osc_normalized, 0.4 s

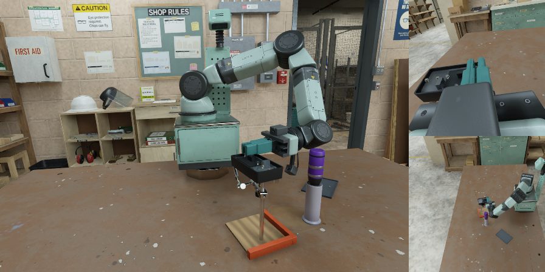R 386 78 219, 27 -96 -4, -96 -28 3, 6. Camera 917 -73 391, -97 7 -24, 8 100 -4

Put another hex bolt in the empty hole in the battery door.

[0.000, 0.000, 0.000, 0.000, 0.000, 0.000, 0.57]
